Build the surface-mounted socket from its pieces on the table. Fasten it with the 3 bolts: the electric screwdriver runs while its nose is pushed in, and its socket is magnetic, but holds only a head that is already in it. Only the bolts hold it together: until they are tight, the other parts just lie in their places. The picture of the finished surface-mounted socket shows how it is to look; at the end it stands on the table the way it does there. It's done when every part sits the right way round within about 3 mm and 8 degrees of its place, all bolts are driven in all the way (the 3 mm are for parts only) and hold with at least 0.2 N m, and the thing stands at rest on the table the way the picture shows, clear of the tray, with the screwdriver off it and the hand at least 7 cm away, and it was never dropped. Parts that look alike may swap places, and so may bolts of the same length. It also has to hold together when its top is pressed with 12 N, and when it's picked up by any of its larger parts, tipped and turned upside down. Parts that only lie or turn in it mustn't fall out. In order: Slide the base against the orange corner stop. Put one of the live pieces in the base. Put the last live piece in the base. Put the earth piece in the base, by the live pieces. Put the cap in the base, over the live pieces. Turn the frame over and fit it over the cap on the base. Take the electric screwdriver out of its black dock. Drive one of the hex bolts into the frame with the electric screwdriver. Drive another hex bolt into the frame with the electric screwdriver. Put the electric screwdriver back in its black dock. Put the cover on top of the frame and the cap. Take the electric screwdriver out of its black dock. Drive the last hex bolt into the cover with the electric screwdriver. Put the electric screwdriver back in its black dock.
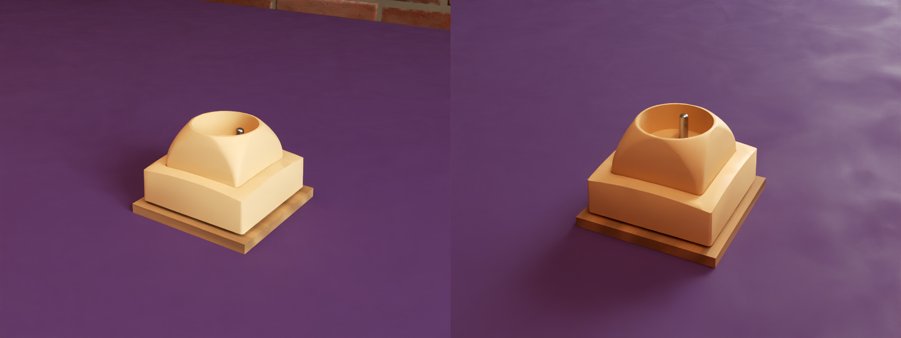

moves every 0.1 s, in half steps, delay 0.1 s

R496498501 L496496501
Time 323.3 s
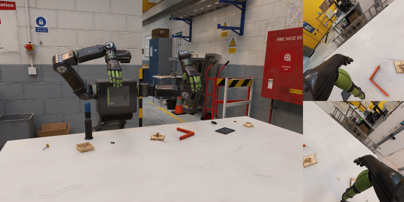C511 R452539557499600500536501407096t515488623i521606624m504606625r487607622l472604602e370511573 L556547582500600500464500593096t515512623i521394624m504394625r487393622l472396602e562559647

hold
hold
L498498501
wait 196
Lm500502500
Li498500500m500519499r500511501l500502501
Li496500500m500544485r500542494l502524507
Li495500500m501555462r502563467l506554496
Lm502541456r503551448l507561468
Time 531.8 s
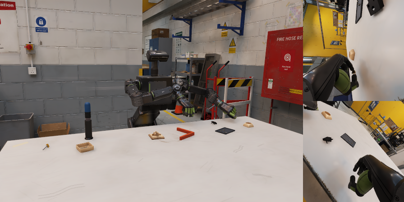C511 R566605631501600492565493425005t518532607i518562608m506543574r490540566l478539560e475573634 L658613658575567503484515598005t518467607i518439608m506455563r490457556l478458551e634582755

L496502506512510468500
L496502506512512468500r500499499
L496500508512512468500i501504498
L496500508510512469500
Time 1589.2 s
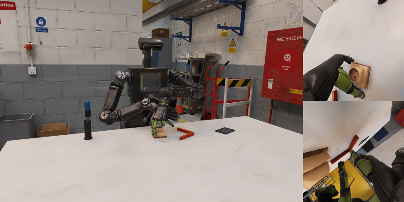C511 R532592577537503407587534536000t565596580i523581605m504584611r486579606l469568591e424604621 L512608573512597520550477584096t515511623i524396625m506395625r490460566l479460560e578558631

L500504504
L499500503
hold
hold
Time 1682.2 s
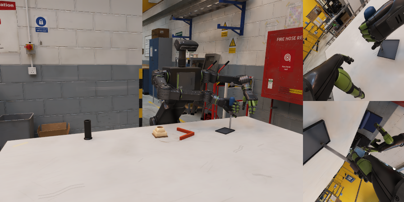C511 R633584586535526410591513539000t564596579i521545588m505540582r489537577l471544574e521557610 L665588620500600501492499600096t515511623i523396625m506396625r490460566l479460560e693548715

R493496503500520500500
R489498500500530500500
R487498500500534500500e538512509
R487496500502536499500
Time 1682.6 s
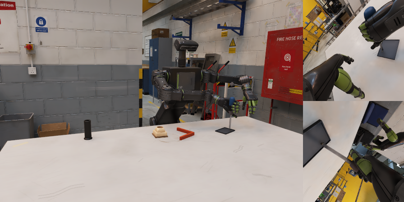C511 R631584586519526405596513523000t564596579i521545588m505540582r489537577l471544574e526559612 L665588620500600501492499600096t515511623i523396625m506396625r490460566l479460560e693548715

R485496501500536500500
R486498503500536500500
R489498504500528500500
R493498503500520500500
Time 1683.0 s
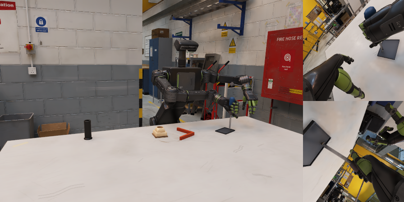C511 R628584586494526404599513497000t564596579i521545588m505540582r489537577l471544574e535562615 L665588620500600501492499600096t515511623i523396625m506396625r490460566l479460560e693548714

R494500502
R497502503
R496504501
R498504501
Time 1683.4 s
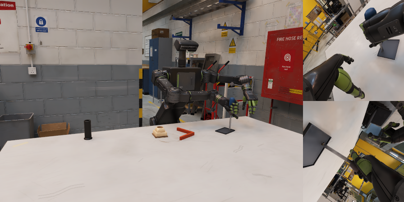C511 R627585586488526404599513491000t564596579i521545588m505540582r489537577l471544574e536563616 L665588620500600501492499600096t515511623i523396625m506396625r490460566l479460560e692548714

R498504501
R499502503
R499500503
R499500503
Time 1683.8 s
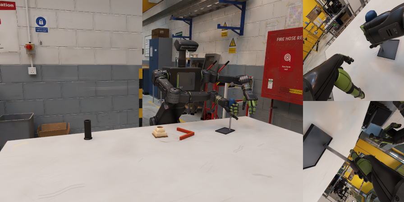C511 R627586586488526404599513491000t564596579i521545588m505540582r489537577l471544574e536563616 L665588620500600501492499600096t515511623i523396625m506396625r490460566l479460560e692548714

hold
R496500501
hold
hold
hold
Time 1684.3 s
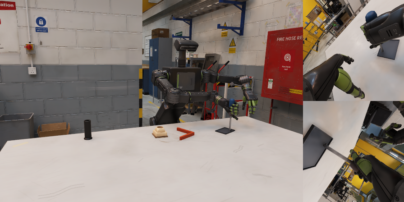C511 R627586586488526404599513491000t564596579i521545588m505540582r489537577l471544574e536563616 L665588620500600501492499600096t515511623i523396625m506396625r490460566l479460560e692548714

hold
R501498502500496500500
R503498503500490500500
R510498503500484500500r499500495e487490494
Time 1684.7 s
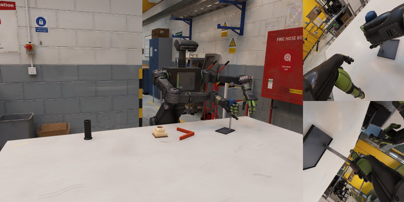C511 R628586586491526404599513495000t564596579i521545588m505540582r489537577l471544574e535563616 L665588620500600501492499600096t515511623i523396625m506396625r490460566l479460560e693548714

R513498501500478500500
R518498502499472498500
R520498501499468498500i500498495
R520498501500468500500
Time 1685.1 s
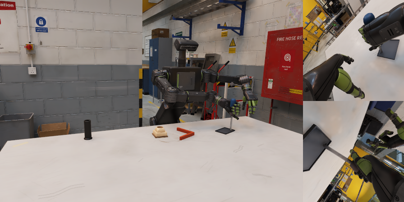C511 R633586587510526404598513514000t564596579i521545588m505540582r488537577l471544574e531561614 L665588620500600501492499600096t515511623i523396625m506396625r490460566l479460560e692548714

R518498502500472500500m500499493
R514498503499478498500
R507500502499486498500i500498494
R505500502500492500500r500500494
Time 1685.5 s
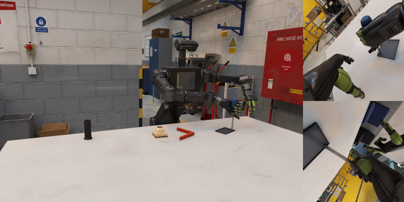C511 R637586587526526407595513530000t564596579i521545588m505539582r488537577l471544574e528559612 L665588620500600501492499600096t515511623i523396625m506396625r490460566l479460560e692548715

R507500502
R507498502
R505498502
R503498501
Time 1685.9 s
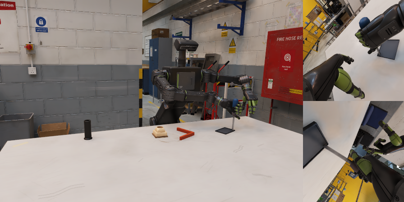C511 R639587587527527408594513532000t564596579i521545587m505539582r489537577l471544574e529559613 L665588620500600501492499600096t515511623i523396625m506396625r490460566l479460560e692548715

R500500500
R497498499
hold
R497496499
R497494499
R498490501
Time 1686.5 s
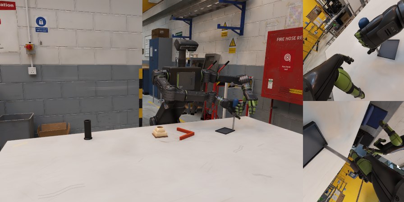C511 R639587587527527408594513532000t564596579i521545587m505539582r489537577l471544574e529559613 L665588620500600501492499600096t515511623i523396625m506396625r490460566l479460560e692548714

R496486501
R496486500501502497500e501492497
R492490495503504497500
R488494490509510495500
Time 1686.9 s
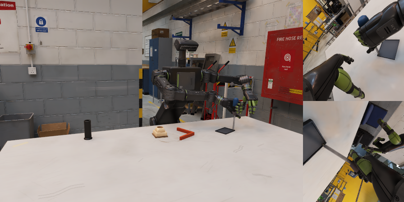C511 R638585586526527407595512530000t564596579i521545587m505539582r489537577l471544574e529558612 L665588620500600501492499600096t515511623i523396625m506396625r490460566l479460560e692548715

R484496485516514492500
R476502481521518488500
R470506477523522487500
R469508480525524487500
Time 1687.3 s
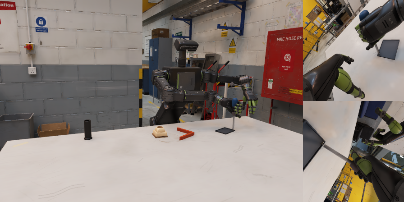C511 R633586582517538409598501518000t564596579i521545587m505539582r489537577l471544574e527561613 L665588620500600501492499600096t515511623i523396625m506396625r490460566l479460560e692548715

R470510481525524487500
R470510483525524487500
R471512485525524487500
R472514487525524487500e493512503
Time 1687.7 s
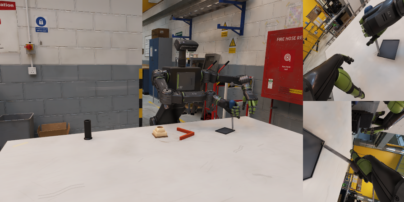C511 R627590578505554416599489499000t564596579i521545587m505539582r489537577l471544574e524565614 L665588620500600501492499600096t515511623i523396625m506396625r490460566l479460560e693548715

R468516488525524487500
R468516488525524487500
R467520493525524487500
R470520494525524487500
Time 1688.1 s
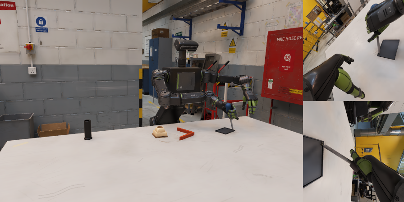C511 R620595576497568427596481479000t564596579i521545587m505539582r489537577l471544574e522569615 L665588620500600501492499600096t515511623i523396625m506396625r490460566l479460560e693548715

R471520496526524488500
R471520498525524487500
R472522500525524487500
R471522502525524487500
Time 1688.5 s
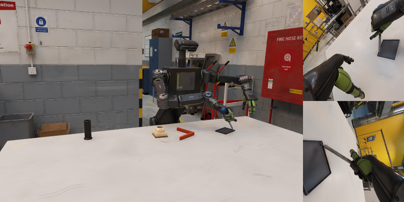C511 R614601576493581442588478458000t564596579i521545587m505539582r489537577l471544574e520574617 L665588620500600501492499600096t515511623i523396625m506396625r490460566l479460560e692548715

R472522506525522487500
R476524509525522487500
R478524510525524487500
R478524515525524487500
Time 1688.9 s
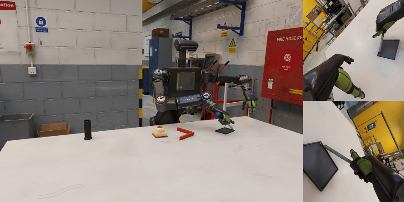C511 R609608578493591460577479440000t564596579i521545587m505539582r489537577l471544574e518579619 L665588620500600501492499600096t515511623i523396625m506396625r490460566l479460560e693548715

R478524515525524487500e491516510
R478522517523524487500
R478522517524522489500
R485520516520518490500
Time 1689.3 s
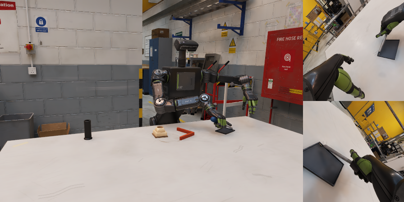C511 R605614582497597478563485424000t564596579i521545587m505539582r489537577l471544574e515583621 L665588620500600501492499600096t515511623i523396625m506396625r490460566l479460560e693548715

R488518513514514493500
R495514508509508495500
R495508504
R499502503
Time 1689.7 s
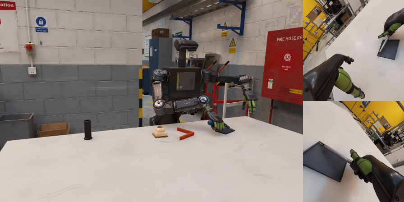C511 R604618584499599485557488419000t564596579i521545587m505539582r489537577l471544574e515585623 L665588620500600501492499600096t515511623i523396625m506396625r490460566l479460560e693548715

hold
hold
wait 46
R496498501
R498500501
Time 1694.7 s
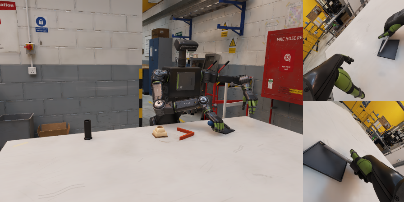C511 R604618584499599485557488419000t564596579i521545587m505539582r489537577l471544574e515586623 L665588620500600501492499600096t515511623i523396625m506396625r490460566l479460560e692548715

R498502501499502498500
R500504500
R503502501
R504498500
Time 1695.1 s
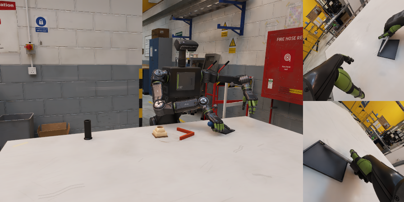C511 R604619584500599485557488418000t564596579i521545587m505539582r489537577l471544574e515586624 L665588620500600501492499600096t515511623i523396625m506396625r490460566l479460560e692548715

R507498502
R508498504501500502500
R504498505
R501498504
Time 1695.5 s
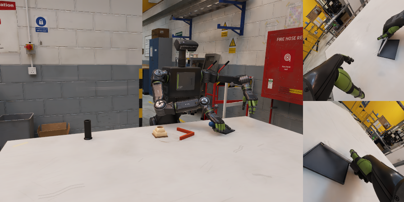C511 R606619584500599486557488419000t565596579i521545587m505539582r489537577l471544574e517586624 L665588620500600501492499600096t515511623i523396625m506396625r490460566l479460560e692548715

R504500505
hold
R505502507
R505502507
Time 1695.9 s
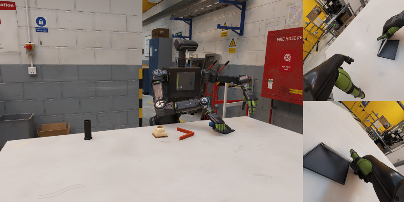C511 R606620584500599486557488418000t564596579i521545587m505539582r489537577l471544574e517586624 L665588620500600501492499600096t515511623i523396625m506396625r490460566l479460560e692548714

R507502506
R507502506
R507502506
R507502506
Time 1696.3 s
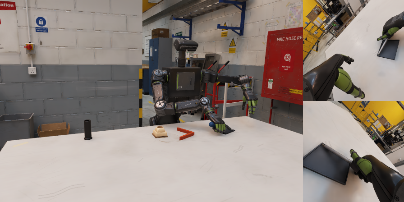C511 R607620585501599486557488418000t564596579i521545587m505539582r489537577l471544574e517587624 L664588620500600501492499600096t515511623i523396625m506396625r490460566l479460560e692548714

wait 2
R502498506
R497490503
R492486501
R487482500i500498494
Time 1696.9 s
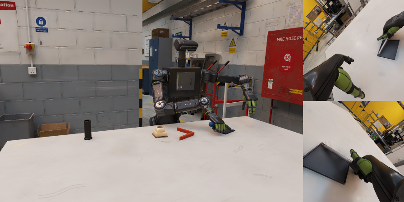C511 R606619585500599486557488419000t564596579i521545587m505539582r489536577l471544574e516586624 L665588620500600501492499600096t515511623i523396625m506396625r490460566l479460560e693548715

R482478498
R478474498
R477470496
R479464489
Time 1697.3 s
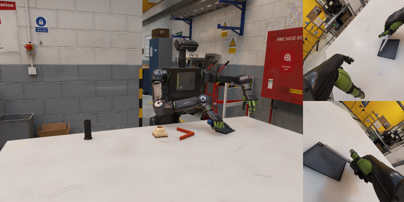C511 R602615584499599485557488419000t564596579i521545587m505539582r489536577l471544574e514585623 L665588620500600501492499600096t515511623i523396625m506396625r490460566l479460560e693548715

R485470488
R493482494
hold
hold
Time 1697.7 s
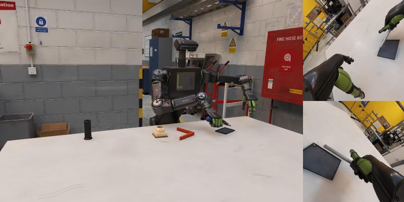C511 R600611582499599485557488418000t564596579i521545587m505539582r489536577l471544574e513583622 L665588620500600501492499600096t515511623i523396625m506396625r490460566l479460560e693548715

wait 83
R501492502498498501500
R505488502493494505500e506488493
R513484506488490509500
R520478508482488515500
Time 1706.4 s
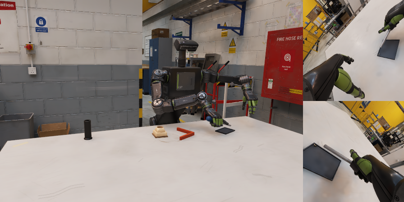C511 R601610582497598482559487421000t564596579i521545587m505539582r489536577l471544574e514582621 L665588620500600501492499600096t515511623i523396625m506396625r490460566l479460560e693548715

R527474509479484518500
R529474510477482519500
R529474510475480520500
R529472510475480520500
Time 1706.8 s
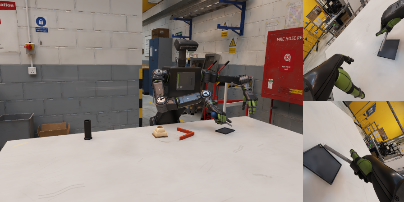C511 R607605583487593466570484431000t564596579i521545587m505539582r489536577l471544574e521577619 L665588620500600501492499600096t515511623i523396625m506396625r490460566l479460560e693548715

R529474510475482520500
R529474509475482520500
R528474507475480520500
R527474509475480520500e530472493
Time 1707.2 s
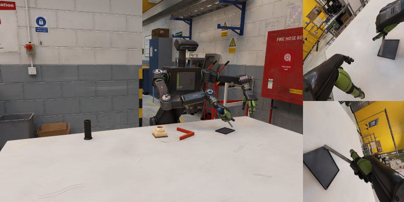C511 R614600584480582447582484445000t565596579i521545587m505539582r489536577l471544574e528573618 L665588620500600501492499600096t515511623i523396625m506396625r490460566l479460560e692548715

R527476509475482520500
R528478511478482521500
R528476511478480521500
R525474510475480520500
